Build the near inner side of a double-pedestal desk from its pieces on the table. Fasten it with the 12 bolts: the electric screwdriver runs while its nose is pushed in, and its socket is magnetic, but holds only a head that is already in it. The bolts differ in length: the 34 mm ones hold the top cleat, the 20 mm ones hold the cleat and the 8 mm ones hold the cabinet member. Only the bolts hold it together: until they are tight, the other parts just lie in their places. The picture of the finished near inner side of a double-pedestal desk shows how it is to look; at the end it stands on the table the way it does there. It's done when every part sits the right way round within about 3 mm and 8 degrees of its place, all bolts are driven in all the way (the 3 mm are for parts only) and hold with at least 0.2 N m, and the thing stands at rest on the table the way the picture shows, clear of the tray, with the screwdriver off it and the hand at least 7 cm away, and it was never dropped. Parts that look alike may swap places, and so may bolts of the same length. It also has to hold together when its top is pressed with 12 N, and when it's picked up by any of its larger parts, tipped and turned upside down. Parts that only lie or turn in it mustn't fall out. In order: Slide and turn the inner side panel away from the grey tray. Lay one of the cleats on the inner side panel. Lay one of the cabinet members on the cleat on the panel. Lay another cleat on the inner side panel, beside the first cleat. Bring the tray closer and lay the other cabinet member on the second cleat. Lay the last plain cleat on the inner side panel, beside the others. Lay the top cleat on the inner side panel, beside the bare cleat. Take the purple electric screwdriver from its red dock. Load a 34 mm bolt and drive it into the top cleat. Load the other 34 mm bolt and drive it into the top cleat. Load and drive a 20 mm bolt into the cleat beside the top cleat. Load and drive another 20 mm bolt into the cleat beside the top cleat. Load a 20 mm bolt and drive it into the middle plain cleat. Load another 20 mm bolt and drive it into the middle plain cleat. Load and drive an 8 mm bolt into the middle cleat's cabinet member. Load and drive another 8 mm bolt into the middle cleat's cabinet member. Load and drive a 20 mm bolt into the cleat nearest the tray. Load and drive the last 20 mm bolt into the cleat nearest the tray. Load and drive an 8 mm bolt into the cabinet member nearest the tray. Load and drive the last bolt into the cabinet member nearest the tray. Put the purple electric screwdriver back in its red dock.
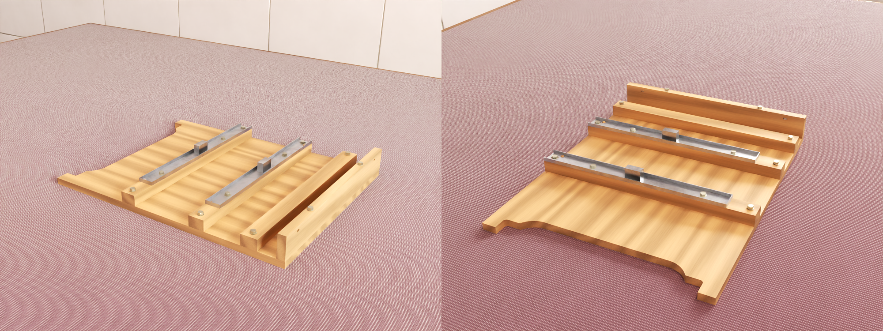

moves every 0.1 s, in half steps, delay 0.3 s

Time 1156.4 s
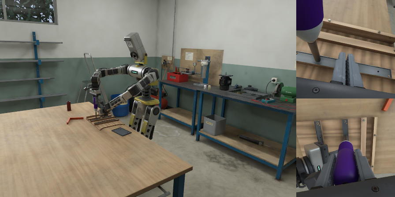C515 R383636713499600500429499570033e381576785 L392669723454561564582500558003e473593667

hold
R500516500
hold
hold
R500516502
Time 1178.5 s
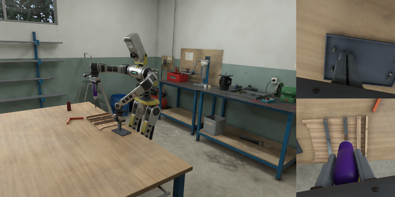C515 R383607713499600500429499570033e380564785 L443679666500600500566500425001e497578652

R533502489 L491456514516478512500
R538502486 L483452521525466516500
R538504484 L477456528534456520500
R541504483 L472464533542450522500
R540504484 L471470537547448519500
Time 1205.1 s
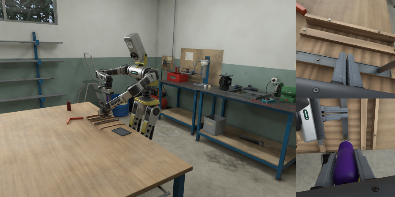C515 R408636732499600500429499570033e377580797 L392669723454562564582500558003e473593666

R500514500
hold
hold
hold
hold
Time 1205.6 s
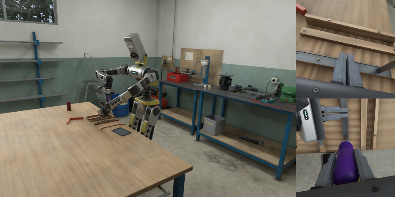C515 R408637732498600500429499570033e377580797 L392669723454562564582500558003e473593666

hold
hold
hold
hold
hold
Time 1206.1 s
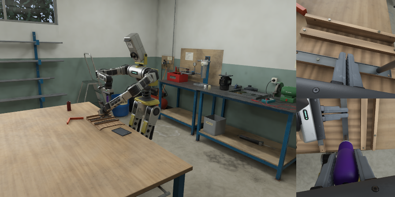C515 R408637732499600500429499570033e377580797 L392669723454562564582500558003e473593666

hold
hold
R500514500
hold
hold
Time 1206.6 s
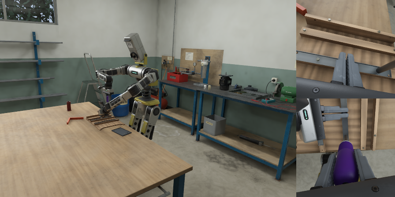C515 R408637732499600500429499570033e377580797 L392669723454562564582500558003e473593666

hold
hold
Re510556508
hold
hold
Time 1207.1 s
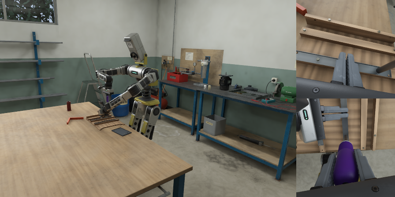C515 R408637732499600500429499570033e377580797 L392669723454562564582500558003e473593666

hold
hold
hold
hold
hold
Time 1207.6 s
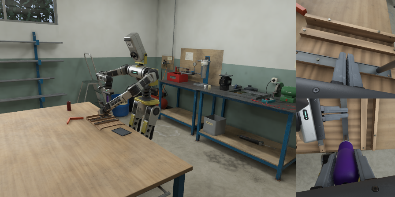C515 R408637732499600500429499570033e378586797 L392669723454562564582500558003e473593667

hold
hold
hold
hold
hold
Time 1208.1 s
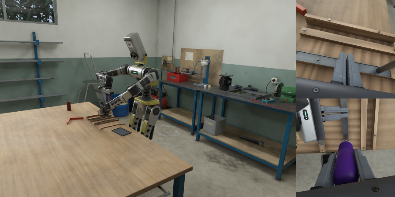C515 R408637732499600500429499570033e378586797 L392669723454562564582500558003e473593667

hold
hold
hold
hold
hold
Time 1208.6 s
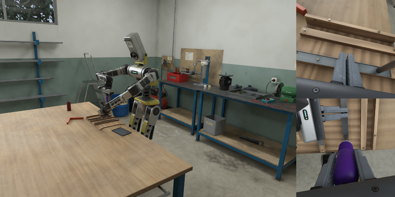C515 R408637732499600500429499570033e378586797 L392669723454562564582500558003e473593667

hold
hold
hold
hold
hold
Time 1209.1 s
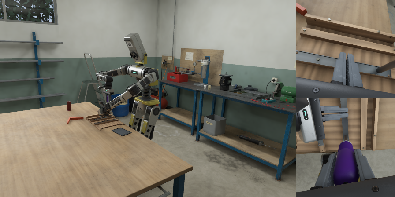C515 R408637732499600500429499570033e378586797 L392669723454562564582500558003e473593667

hold
hold
hold
hold
hold
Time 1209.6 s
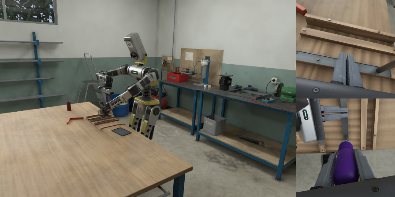C515 R408637732499600500429499570033e378586797 L392669723454562564582500558003e473593667

hold
hold
hold
hold
hold
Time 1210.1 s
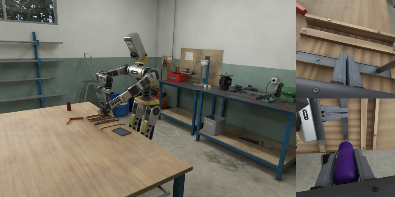C515 R408637732499600500429499570033e378586797 L392669723454562564582500558003e473593667

L500504500
R500512500 L500506500
R500510502 L498508500
R498506502
R498500500 L500504500
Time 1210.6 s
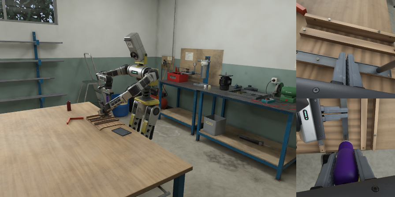C515 R408637732499600500429499570033e378586797 L392669723454562564582500558003e473593667

R500496500
R500494500
R500492500
R498486500
R498478498
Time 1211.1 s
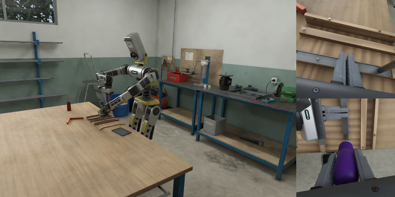C515 R408636732499600500429499570033e378586798 L392670723454561564582500558003e473594667

R500474498
R500468500 L500500500
R500458502 L500496500
R500452502 L506482491496502501500
R502448500 L515468479491506502505
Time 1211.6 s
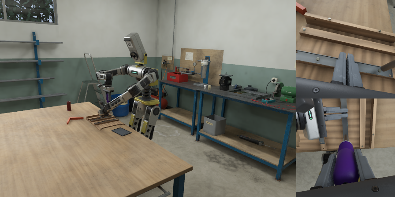C515 R408630732499600500429499570033e378583797 L392670723454561564582500558003e473594667

R502444500e495464495 L530464459481514504500
R500444500e495450497 L545470438470520506500
R498444500 L558478425464526506500
R500444500e500452498 L565484418462532506504
R502456500e500454500 L570494415462534506500
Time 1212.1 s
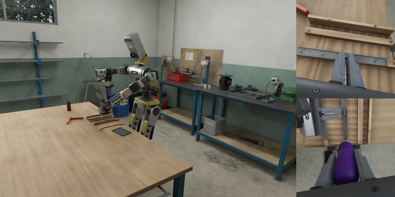C515 R408617732499600500429499570033e376574796 L398663714458569559586510550005e476582661

R500470500 L567500413462536506500e544458479
R500486500e502480502 L569508413463536502500e554484477
L569508413463538500503e562498479
Re500490502 L569502413466538498500e564504481
R502496500 L567504411466540496500e565512484
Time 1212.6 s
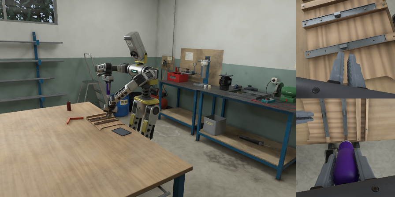C515 R408608732499600500429499570033e376565796 L416662692470585543595526515008e487569654

Re498492502 L566508406466540496500
L568514407468540495500e544504494
Re500494500 L564510408469542493500e546510494
L570520409470542489500
L563520410472540490500
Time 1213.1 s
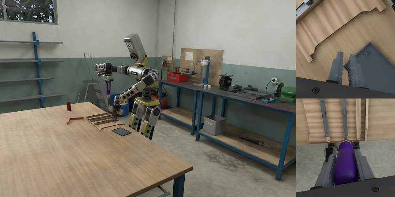C515 R408606732499600499429499570033e377564796 L434663668484596523593523472011e503569651

L564530418476540488500e525516499
L550532433480532489500
L532536456486522491500
L515532477493512494500
L506524491496506499500
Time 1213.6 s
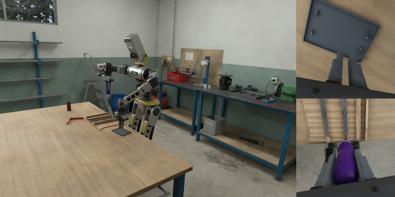C515 R408607732499600500429499570033e377565796 L451670645498600503578504437011e511573650

L502514498
hold
hold
hold
hold
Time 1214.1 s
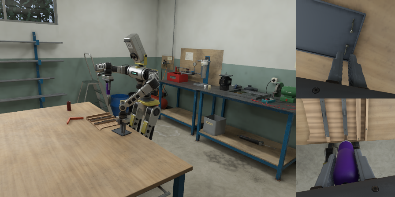C515 R408607732499600500429499570033e377565796 L453675642500600500574500432011e509576650

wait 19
L502502502498500498500
L503504505497500495500e498506502
L506508508495502493500
L510512510492502492500e494510501
L508512510492502492500
L506508508493502494500e498512502
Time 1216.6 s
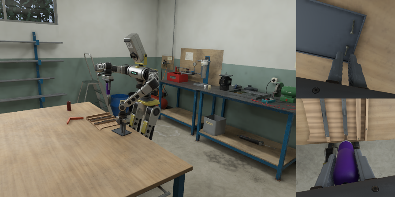C515 R408607732499600500429499570033e377564796 L453676643503600498573496432011e509576651

L503506505
L504508501
L500506500500500500500
hold
L500502502
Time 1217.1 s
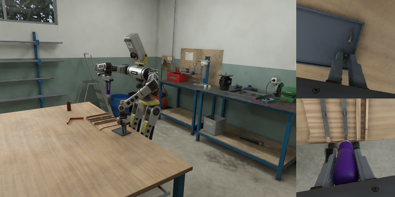C515 R408607732499600500429499570033e377564796 L455678645507599493572490432011e508579651

L500502502500500500497
L500502502500500500507
L497502503502500500497
L500502500502500500497
hold
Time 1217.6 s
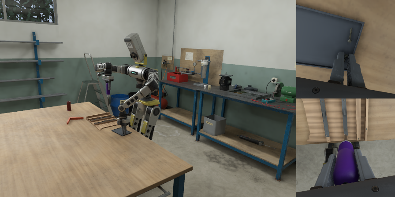C515 R408607732499600500429499570033e377564796 L455678645508599492572489432008e507579651

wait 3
L500502502
L497502503
L495500505
L494500507
L495500505500500500505
hold
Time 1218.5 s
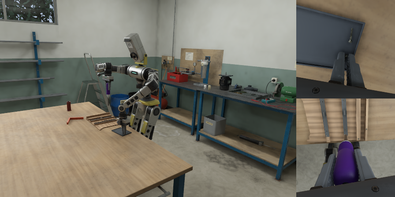C515 R408607732499600500429499570033e377564796 L455678645508599493572489432006e507579651

L498498500
hold
hold
L498502500502500502500
L497502497505500505500
L497504495506500508500
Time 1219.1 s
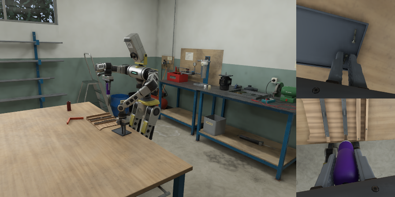C515 R408607732499600500429499570033e377564796 L454678646508599493572489432011e506579651

L497504495508500508500
L497504495506500508500
L495502495505500505500
L497502497503500503500
hold
